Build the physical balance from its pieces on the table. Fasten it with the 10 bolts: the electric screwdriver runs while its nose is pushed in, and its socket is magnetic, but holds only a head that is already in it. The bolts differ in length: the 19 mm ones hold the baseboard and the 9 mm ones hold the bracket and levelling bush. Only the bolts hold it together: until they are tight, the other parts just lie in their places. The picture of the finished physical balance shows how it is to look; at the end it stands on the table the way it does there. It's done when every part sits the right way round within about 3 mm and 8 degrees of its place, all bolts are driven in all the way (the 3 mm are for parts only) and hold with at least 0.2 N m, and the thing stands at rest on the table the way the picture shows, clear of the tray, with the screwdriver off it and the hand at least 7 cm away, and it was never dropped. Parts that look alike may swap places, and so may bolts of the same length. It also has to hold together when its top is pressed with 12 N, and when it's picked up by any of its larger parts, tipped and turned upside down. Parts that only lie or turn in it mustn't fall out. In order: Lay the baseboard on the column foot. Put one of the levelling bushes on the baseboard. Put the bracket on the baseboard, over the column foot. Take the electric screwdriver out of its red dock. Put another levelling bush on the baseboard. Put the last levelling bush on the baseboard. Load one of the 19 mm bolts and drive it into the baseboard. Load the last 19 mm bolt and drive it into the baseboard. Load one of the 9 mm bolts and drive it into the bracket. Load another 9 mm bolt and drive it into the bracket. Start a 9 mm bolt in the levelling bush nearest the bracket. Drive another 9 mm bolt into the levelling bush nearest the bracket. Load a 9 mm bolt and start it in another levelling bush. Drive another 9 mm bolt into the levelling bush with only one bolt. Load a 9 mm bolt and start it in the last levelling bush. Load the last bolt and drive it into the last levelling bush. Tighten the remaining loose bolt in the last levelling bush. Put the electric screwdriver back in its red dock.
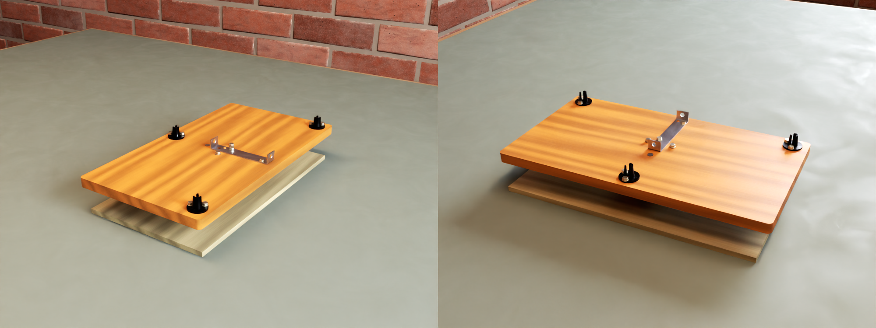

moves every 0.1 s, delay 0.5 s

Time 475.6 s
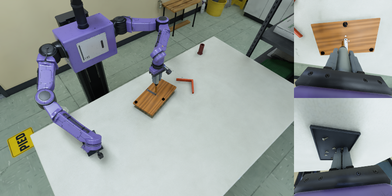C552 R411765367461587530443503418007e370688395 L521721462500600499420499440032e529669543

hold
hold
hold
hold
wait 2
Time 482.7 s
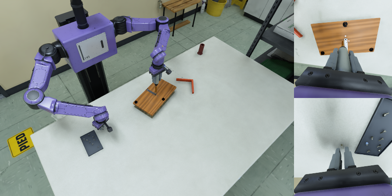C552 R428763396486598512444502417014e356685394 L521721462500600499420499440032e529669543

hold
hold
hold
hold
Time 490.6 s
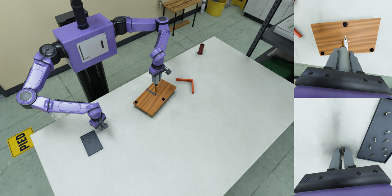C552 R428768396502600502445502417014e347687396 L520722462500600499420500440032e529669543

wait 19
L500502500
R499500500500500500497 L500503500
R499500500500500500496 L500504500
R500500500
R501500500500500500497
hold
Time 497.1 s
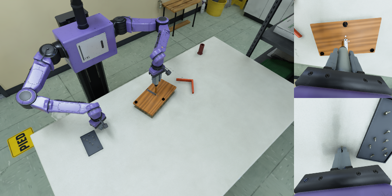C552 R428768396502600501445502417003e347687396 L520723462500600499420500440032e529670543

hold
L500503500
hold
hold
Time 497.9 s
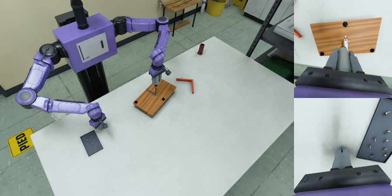C552 R428768396502600501445502417003e347687396 L520723462500600499420500440032e529670543

hold
hold
hold
hold
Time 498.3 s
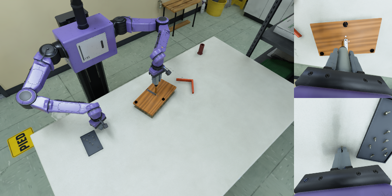C552 R428768396502600501445502417003e347687396 L520723462500600499420500439032e529670543

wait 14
R500494500 L500501500500498500500
R500485501 L500500499500495500500
R501481503497511498500e493495501 L500498499
R502483505494526494500 L501495500e500501501
R501488505491540492500 L501491500499499500500
R501491504488547491500 L500486500
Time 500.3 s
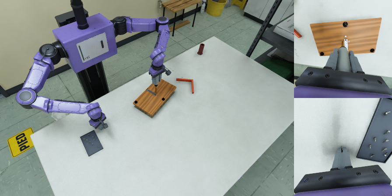C552 R428768396502600501445502417003e347687396 L520723462500600499420500440032e529670543

R500492504486551493500 L500485500
R499493505485552494500e515499497 L499491501
R498494506484553497500
R497494507483553500500e537500495
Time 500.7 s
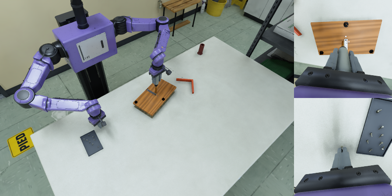C552 R428762397506600496430501429003e343685396 L520723462500600500423500437032e529670543

R496493507483553503500 L500499500
R495493509484552506500
R494492510485552509500e560483499
R494492511487553511500
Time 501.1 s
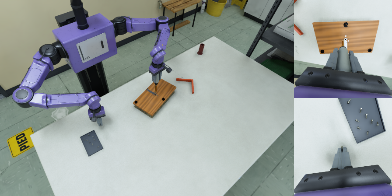C552 R429760398506597477403501476003e345684396 L520719462501600499423500436032e529668543

R493491513489553513500
R493490514491553515500e552472511
R494490516494553516500
R496490518497553516500e537484513
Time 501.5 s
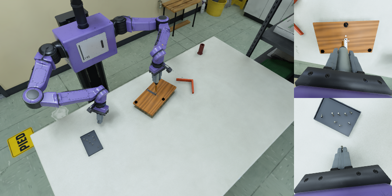C552 R427757400479589460412501548003e365681394 L520719462501600499423500436032e529668543

R498491519499553516500 Le500502500
R500491520502553516500
R502492520504553516500e511500505
R505491520507553515500
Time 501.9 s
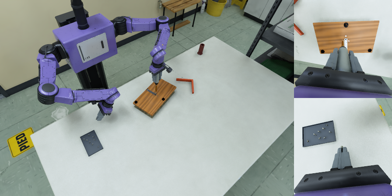C552 R423754404442578475460500592003e385671397 L521719462501600499423500436032e529668543

R507491520510553513500e489508495
R509492519512553511500 Le500502500
R512492517514553509500
R514493515515553508500
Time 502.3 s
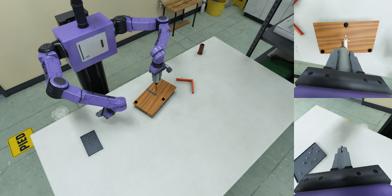C552 R421750411425563520525500597003e393668400 L521719462501600499423500436032e529668543

R517492513517553505500
R518492511517554502500
R519493509517554499500e430510491
R519493506516554497500 Le500500500
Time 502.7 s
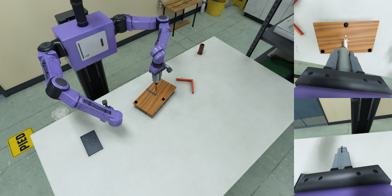C552 R423747419442549565574499567003e389670399 L521718462500600499423500436032e529667543

R519494503515552494500e428515503
R519493501514549492500 Le500496500
R515496500510541492500
R511495499507531493500
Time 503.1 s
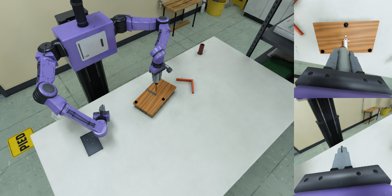C552 R430744426493529595600499507003e373673394 L521719462500600499423500436032e529668543

R505498499503520496500e475511508
hold
hold
R500499500
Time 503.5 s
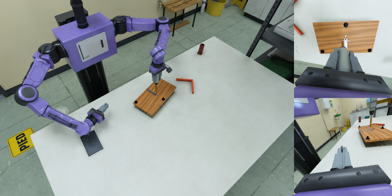C552 R439742428554509583584499446003e348678394 L520719462500600499423500436032e529669543

hold
hold
hold
hold
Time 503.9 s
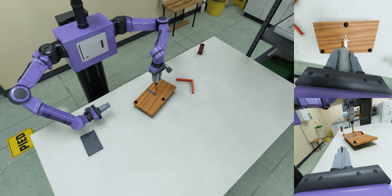C552 R442741427577501564564499423003e338681397 L520719462500600499423500436032e529669543

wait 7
L499498500
L495494498
L488489495
L475486489500501500500
L463486484
L453486480
L449486478500501501500
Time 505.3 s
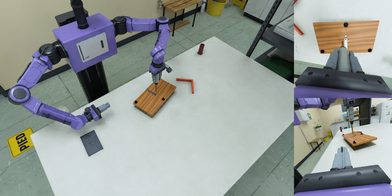C552 R442740427577501564564498423003e337681397 L520718462500600499423500436032e529669543

L447486477
L447487477
L447488478500501500500e487487459
L447488477
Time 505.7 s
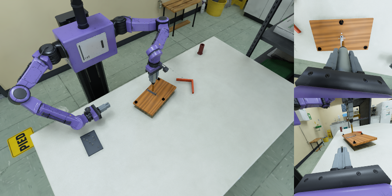C552 R442740427577501564564498423003e337681397 L511714458501600499422500437032e529665535

L448487476
L448487475499501500500e477487458
L449487476
L448488477500502501500
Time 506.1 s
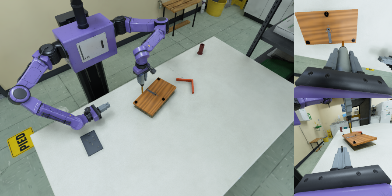C552 R442740427577501564564498423003e337681397 L492710449500600499422500437032e525659521

L449487477e469489463
L449488477
L452488478499501500500
L456489481
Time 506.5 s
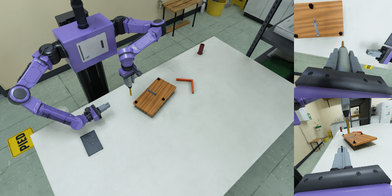C552 R442740427577501564564498423003e337681397 L473705441501600499421500438032e517654506

L465491485e474495479
L475493490
L487496494
hold
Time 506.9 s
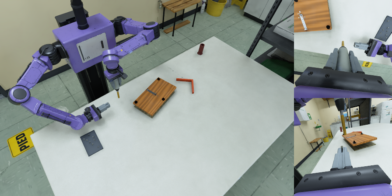C552 R442740427577501564564498423003e337682397 L457702433500600500420500439032e508651495

hold
hold
hold
hold
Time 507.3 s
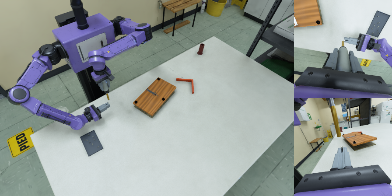C552 R442740427577501564564498423003e337681397 L443699427501600499420500440032e497648487

hold
hold
hold
hold
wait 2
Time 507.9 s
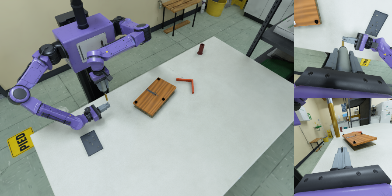C552 R442740427577501564564498423003e337681397 L442698427500600499420499440032e496648486

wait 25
L500500500
L500506500
L500512499
L501515499
L502513499
L502510500
R500499500 L501507500
L500505500
L500505500
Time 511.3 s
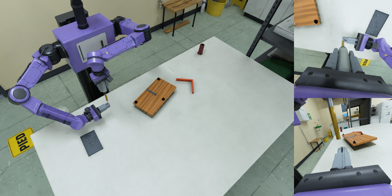C552 R442740427577501564564498423003e337681397 L441701426500600499420499440032e497650485

R500499500501500499509 L500506500
L501507501
L501506501
hold
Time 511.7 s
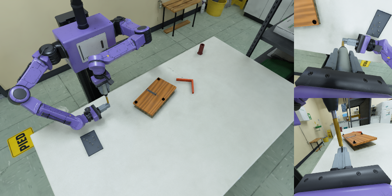C552 R442740427577501564564498423003e337681397 L442705426500600499420499440032e497652485

hold
R500498501
L500502501
L501502502
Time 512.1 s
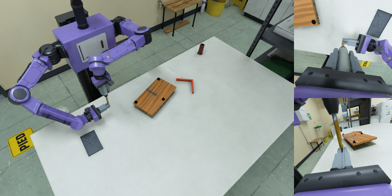C552 R442741427577501564564499423003e337682397 L442706426500600499420499440032e497652485

L500502501
hold
hold
L499502500
hold
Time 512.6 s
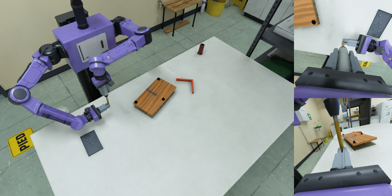C552 R442741427577501564564499423003e337682397 L442707426500600499420500440032e498652485

R500498500500500500500 L500502500
L500501500
L500499501e502505500
L500498501
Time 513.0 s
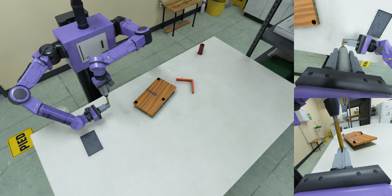C552 R442741427577501564564499423003e337682397 L442707426500600499420500440032e497652485

hold
hold
L500500501
hold
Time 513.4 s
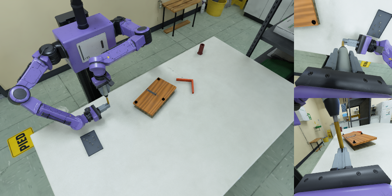C552 R442741427577501564564499423003e337681397 L442707426500600499420500440032e497652485

hold
hold
hold
hold
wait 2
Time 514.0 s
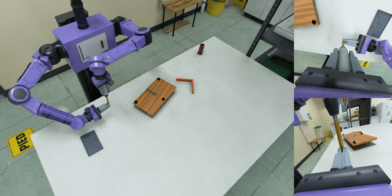C552 R442740427577501564564499423003e337681397 L442706426500600499420499440032e498653485

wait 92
R500500501500500500514
R500500501500500500507
hold
R500500500
hold
hold
hold
hold
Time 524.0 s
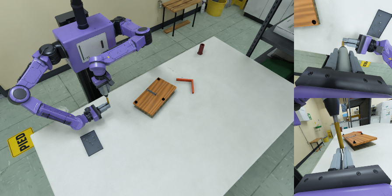C552 R442740427577501564564499423010e337681397 L442707426500600499420500440032e498653485

R497500498 L500496500
R490501493 L500488500
R484503487498496502509 L503483501
R481504482494487506500 L510483505
R482506478489475510500 L522490510
R484507476483466513500 L538498516
R486508474478460514500 L551505520e535509530
R487507473475458513500 L557508522
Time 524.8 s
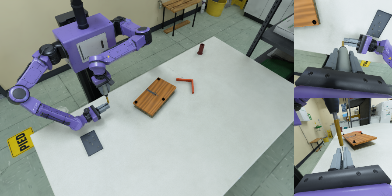C552 R439741425576502565565499424019e336681398 L443703426500600499420499440032e497651486

R487506471473457510500 L558508523
R486506469472457506500 L556507524
R486505467471456502500 L555507525e529513541
R487505465471456498500 L555508524
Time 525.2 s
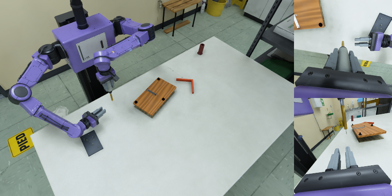C552 R433743418553520583585498447019e343676395 L451702430500600498420499440032e503650490

R489504464472456495500e526483505 L556509524
R490504462473457491500 L556510524e519515542
R492503461475457487500 L556509524
R494503461477457484500 L556508524
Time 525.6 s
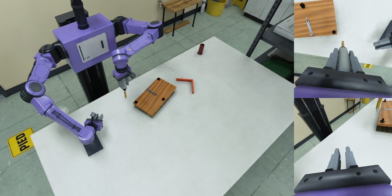C552 R426747406503552585600498498019e363669393 L472705438500600499420499440032e516654504

R496502463479457481500 L555507522
R498504466482457479500 L550508520e506512532
R500505470485457476500 L540511516
R502506473488457474500 L524515509
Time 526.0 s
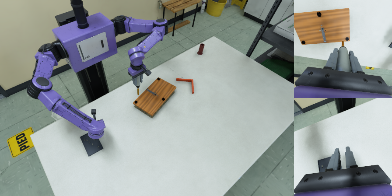C552 R422749392470578555587499550019e373663394 L493708447500600499420499440032e524659519

R502508475491461475500 L510515504
R501516476495470481500
R500523480498481488500
R500526487499491494500 L500500500
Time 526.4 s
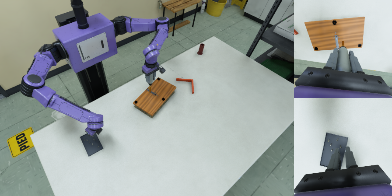C552 R421751377472595516549500587019e367658394 L512712455500600499420499440032e528664533

R500522494e501513499
R500513499
hold
hold
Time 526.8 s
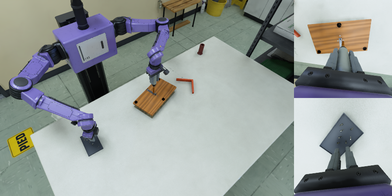C552 R423756367497600499504501600019e351664394 L516716456500600499420499440032e529667537

hold
L500499500
R500500500
hold
